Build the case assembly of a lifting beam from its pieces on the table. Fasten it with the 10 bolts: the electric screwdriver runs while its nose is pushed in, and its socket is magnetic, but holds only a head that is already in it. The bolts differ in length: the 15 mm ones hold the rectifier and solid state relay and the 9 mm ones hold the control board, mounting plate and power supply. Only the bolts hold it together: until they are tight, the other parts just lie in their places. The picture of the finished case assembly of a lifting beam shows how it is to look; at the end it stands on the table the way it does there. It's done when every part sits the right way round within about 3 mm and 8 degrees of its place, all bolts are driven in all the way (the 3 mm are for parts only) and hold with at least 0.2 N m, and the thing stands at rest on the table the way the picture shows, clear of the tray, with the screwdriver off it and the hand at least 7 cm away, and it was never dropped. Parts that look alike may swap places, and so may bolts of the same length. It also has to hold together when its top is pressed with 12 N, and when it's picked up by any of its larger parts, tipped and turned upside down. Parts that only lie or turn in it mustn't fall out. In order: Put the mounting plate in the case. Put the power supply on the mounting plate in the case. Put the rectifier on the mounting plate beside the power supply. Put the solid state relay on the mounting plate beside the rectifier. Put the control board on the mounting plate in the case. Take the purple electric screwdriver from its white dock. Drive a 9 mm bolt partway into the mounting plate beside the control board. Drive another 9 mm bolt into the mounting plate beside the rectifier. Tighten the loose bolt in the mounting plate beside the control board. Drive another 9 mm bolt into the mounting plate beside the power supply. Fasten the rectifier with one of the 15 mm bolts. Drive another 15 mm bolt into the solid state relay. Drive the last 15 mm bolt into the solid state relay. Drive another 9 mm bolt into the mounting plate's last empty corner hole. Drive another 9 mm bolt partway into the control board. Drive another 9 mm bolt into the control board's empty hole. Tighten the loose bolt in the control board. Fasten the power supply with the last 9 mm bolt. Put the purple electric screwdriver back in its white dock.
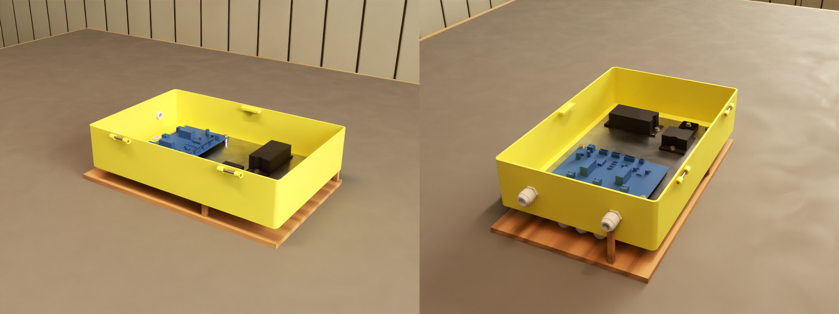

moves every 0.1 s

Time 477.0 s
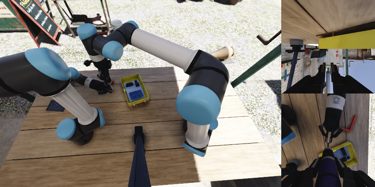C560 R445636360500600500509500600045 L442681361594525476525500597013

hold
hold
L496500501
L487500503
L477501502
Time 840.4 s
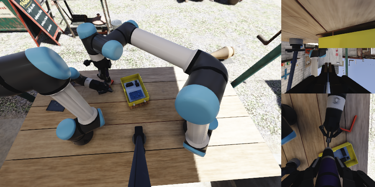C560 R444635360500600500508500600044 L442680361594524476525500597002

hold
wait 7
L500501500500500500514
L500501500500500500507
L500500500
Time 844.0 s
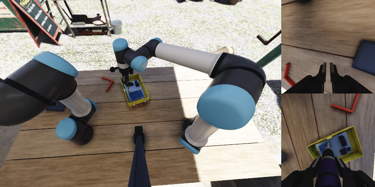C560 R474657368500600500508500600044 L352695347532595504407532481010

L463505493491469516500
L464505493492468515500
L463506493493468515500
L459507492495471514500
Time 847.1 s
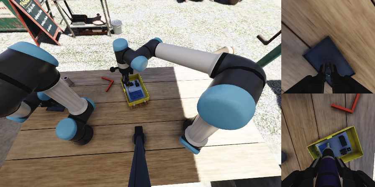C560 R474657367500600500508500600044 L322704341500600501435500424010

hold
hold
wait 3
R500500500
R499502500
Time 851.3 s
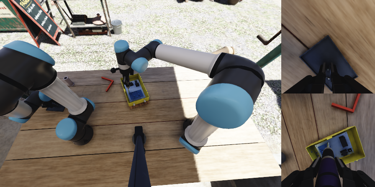C560 R475660368499600499508501600044 L322707341500600501435501424010

R498500500 L500503500
R499500499 L500503500
R499500498
R500500498 L500501500
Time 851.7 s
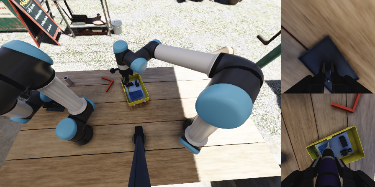C560 R474660368500600500508500600044 L322709341500600501435500424010

R501500499 L500501500
R502500500
hold
R501500501
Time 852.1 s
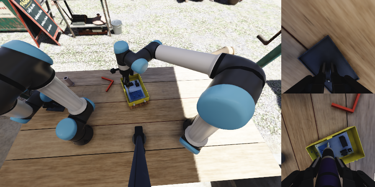C560 R475660367499600500508500600044 L322709341500600501435500424010

R500500501
hold
hold
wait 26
L500500500500500500495
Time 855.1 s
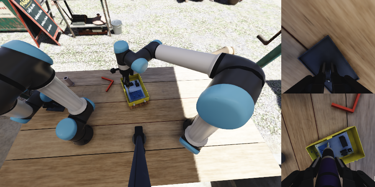C560 R474660368499600500508500600044 L322709341500600501435500424010

R500501500 L500500500500500500495
R500502500 L500501500499500499500
R500504500
R500505500
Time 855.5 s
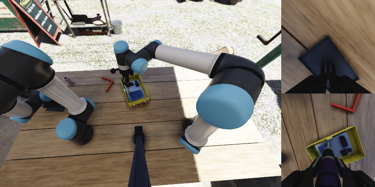C560 R474660368500600500508500600044 L322709341501600500435500424002

R500505500
hold
L500498500
L500495500
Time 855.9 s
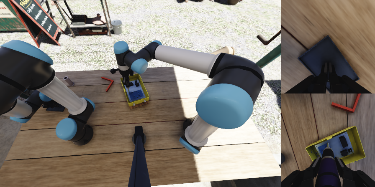C560 R474661368500600500508500600044 L322709341501600500435500424002

L500493500
R500504500 L500493500500500499500
L500495500
hold
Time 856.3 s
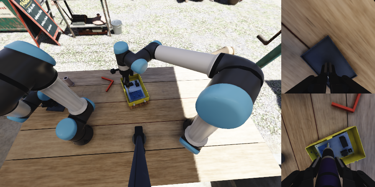C560 R474661368500600500508500600044 L322706341501600500435501424002

R501502500
R501499500
R501498500
R500499500
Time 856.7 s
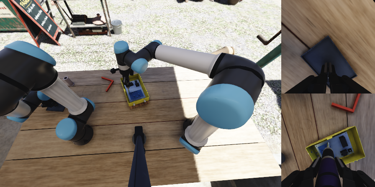C560 R475660368499600500508500600044 L322706341502600500435501424002

hold
hold
hold
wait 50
R500498500 L500499500
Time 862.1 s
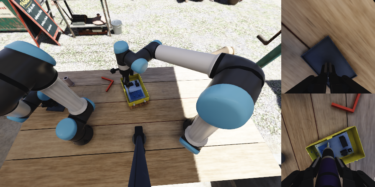C560 R474660368500600500508500600044 L322706341502600500435501424002

R500492500 L501495500
R500484500 L504491501
R499477500 L512490502500501500500
R497474499 L522490504500504498500
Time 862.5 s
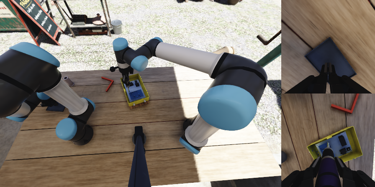C560 R474654367500600500508500600044 L324703341501600500434501425002

R491470498 L535491506502512494500
R483467495 L545491507504520490500
R475466492 L548492507506528487500
R471468490 L546492507507532485500
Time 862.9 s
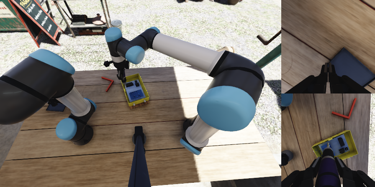C560 R468641365500600500508500600044 L342699344514599503417513446002

R470472490 L546492508509534483500
R474478491 L545493508510534482500
R480486492 L547493507511533482500
R487493495 L549493507512533481500
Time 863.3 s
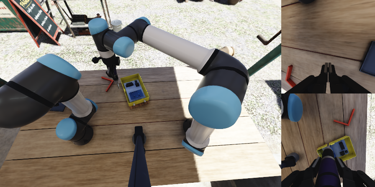C560 R457631361500600500508500600044 L362696347539592503408539495002

R493501498 L549492508513532481500
R498505500 L550491508514531480500
R500504500 L552491507515530479500
L552491507516529478500
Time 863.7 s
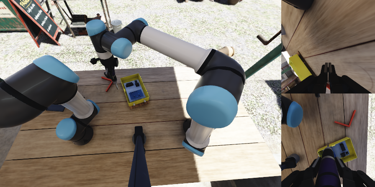C560 R455633361500600500508500600044 L384692350563578496431557545002

L554491508516527478500
R500499500 L553490508516525478500
L552491508517522478500
L552491508517520477500
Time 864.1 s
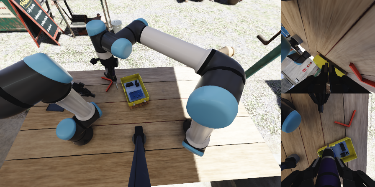C560 R455633361500600500508500600044 L407688354580558485474557578002

L552491508516518477500
L552491508516516478500
L552491508516513479500
L551491508514510480500
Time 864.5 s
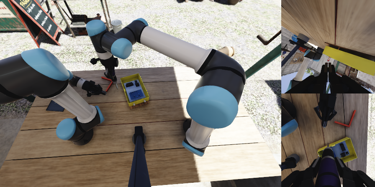C560 R455633361500600500508500600044 L430684357590536474511539592002

L548492507510507484500
L546492507508504489500
L535494506504501493500
L522497505502500497500
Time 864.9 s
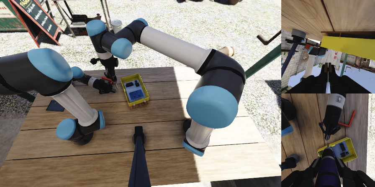C560 R455633361500600500508500600044 L449680360592524470524525594002

L510499502
L503499501500499499500
hold
hold
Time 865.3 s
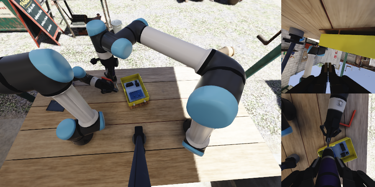C560 R455633361500600500508500600044 L452680360593523470524524594002

hold
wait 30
R499500499
R499501498
hold
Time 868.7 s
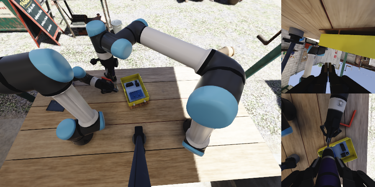C560 R455633360500600500508500600044 L452680360593523470524524594002

R500501500
R500501500
R500501500
R500501500
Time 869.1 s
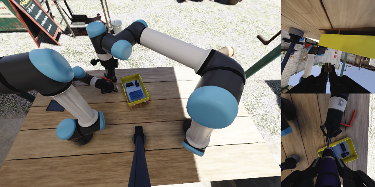C560 R455634360500600500508500600044 L452680360593523470524524594002

R500501500
R500501500
R500501500
R500501500
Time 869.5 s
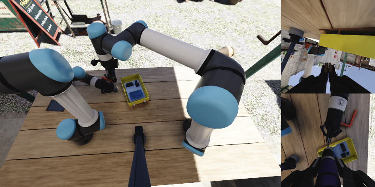C560 R455635360500600500508500600044 L452680360593523470524524594002

R500499500 L500499500
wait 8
R500500500
hold
R500500501
R500500502
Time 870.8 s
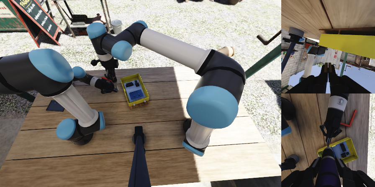C560 R455635360500600500508500600044 L452680360593523470524524594002

R500499502
R500499502
R500499502
hold
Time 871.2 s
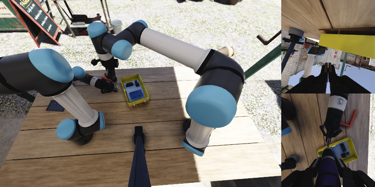C560 R455635361500600499508501600044 L452680360593523470524524594002

hold
L500500500506500499500
R500499500 L500500501512500497500
R500499499 L500500501515500497500
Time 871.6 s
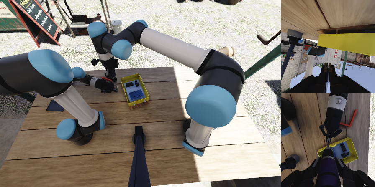C560 R455635361500600499508501600044 L452680361593523473524516596002

L501500501515500497500
R500499499 L501500500510501498500
R499499499501500500500 L500500500504501499500
L500500500
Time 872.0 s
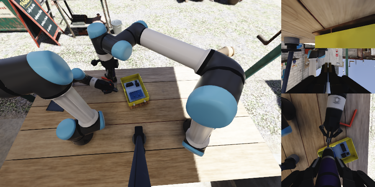C560 R455635360500600500508500600044 L452680361594524476525500597002

hold
hold
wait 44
L500501500500500500507
hold
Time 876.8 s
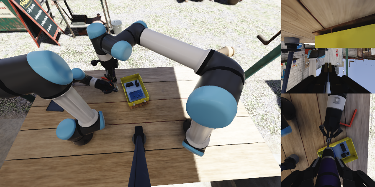C560 R455635360500600500508500600044 L452680361594524476525500597007

L501500500
hold
hold
hold
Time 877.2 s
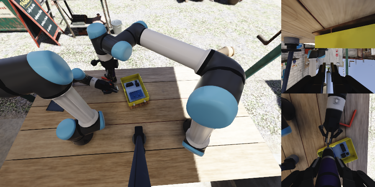C560 R455635360500600500508500600044 L452680361594524476525500597013

hold
hold
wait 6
L495500501
L487500503
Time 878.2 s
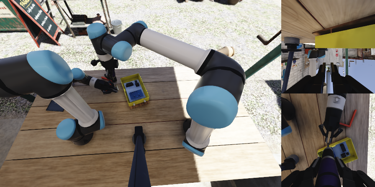C560 R455635360500600500508500600044 L450680361594524476525500597013

L478502504501500500500
L469504502503500500500
R501497500 L461505499508502502500
R503493500 L454505498515504503500
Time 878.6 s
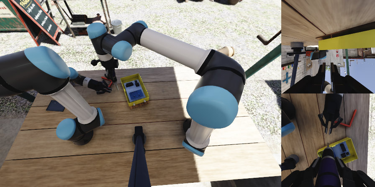C560 R455635360500600500508500600044 L436682362593528477526492596013

R508493500 L451506497522506505496
R517498500 L450508496527507507500
R529504501 L449509496530509509500
R540509501 L450509495529510510500
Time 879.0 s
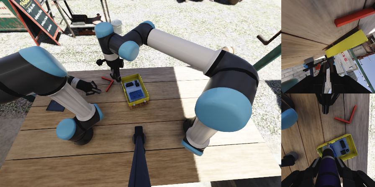C560 R464635361500600500508500600044 L414685360588545483538458582008

R548511501 L449509495528511512492
R551513501 L450508495527512514500
R551514501 L450508496525512515500
R551515501 L449508496523513516500
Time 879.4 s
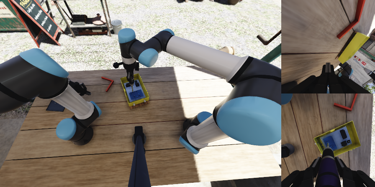C560 R486642361499600500508500600044 L392689358575565492559440554000

R548515501 L449508496521513517500
R545517501 L449508496519513518500
R534518500 L449508496517514519500
R520518500 L448508497515514520500
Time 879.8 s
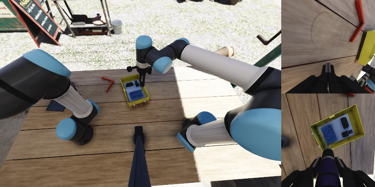C560 R503650361499600500508500600044 L369692356555583500581446524000

R509517500 L447508497512514521500
R503516500 L447508496509514521500
R501512500 L448507496507514522500
R500505500 L449507496505514522500
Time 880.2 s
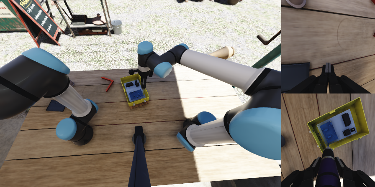C560 R505657362500600500508500600044 L347696354529596503596471499000

L448508495503514521500
L449508495500513520500
L450507495499510517500
L453508496499507512500
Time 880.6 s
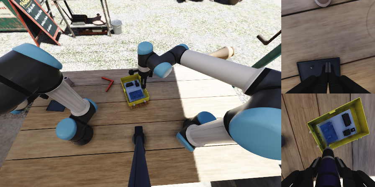C560 R505657362500600500508500600044 L325699352505600501598495483000

L460509498499504508500
L471509499
L483510499
L492511499
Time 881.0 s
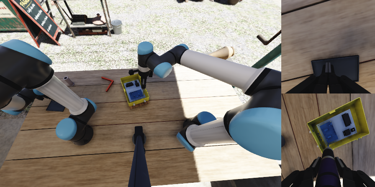C560 R505657362500600500508500600044 L314704351501600500598499480000

L498510500
hold
hold
hold
hold
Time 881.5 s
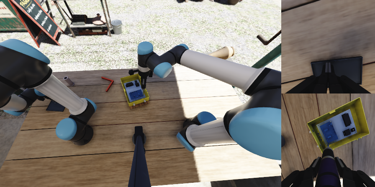C560 R505657362500600500508500600044 L314705351500600500598500480000

hold
hold
hold
hold
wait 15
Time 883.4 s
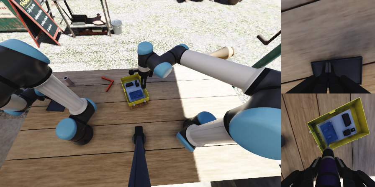C560 R505657362500600500508500600044 L314705351500600500598500480000

hold
hold
hold
hold
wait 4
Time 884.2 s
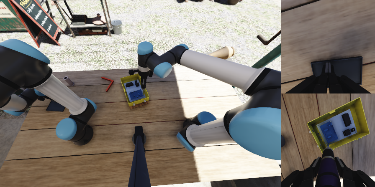C560 R505657362500600500508500600044 L314705351500600500598500480000

hold
R500500500
R500502500
R501503499
R501502499
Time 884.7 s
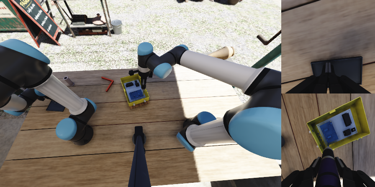C560 R505658361500600500508500600044 L314705351500600500598500480000

R500502500
R500503500
R500503499
R500503500
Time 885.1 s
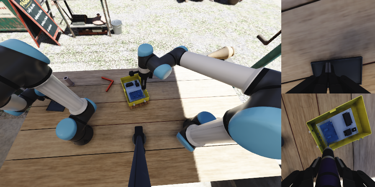C560 R505659361500600500508500600044 L314705351500600500598500480000

R500502500
R500499500
hold
hold
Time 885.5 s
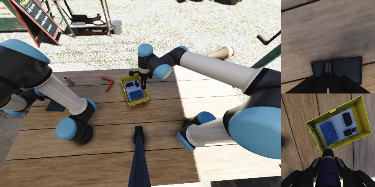C560 R505659361500600500508500600044 L314705351500600500598500480000

hold
R500499500
hold
hold
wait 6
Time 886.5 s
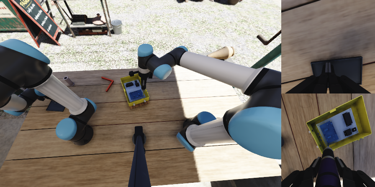C560 R505659361500600500508500600044 L314705351500600500598500480000

hold
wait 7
R499500500
R498500501
R499500500
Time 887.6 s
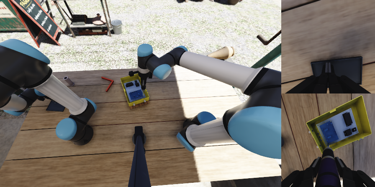C560 R505659361500600500508500600044 L314705351500600500598500480000

R500500499
R501500498
R502500498
R502500500
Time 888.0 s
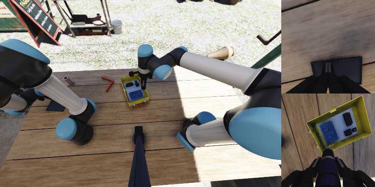C560 R505660361500600501508499600044 L314705351500600500598500480000

R502500501
R501500502
hold
R499500502
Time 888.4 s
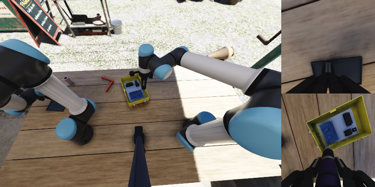C560 R505660361499600500508500600044 L314705351500600500598500480000

hold
R499500500
R499499499
R500499499
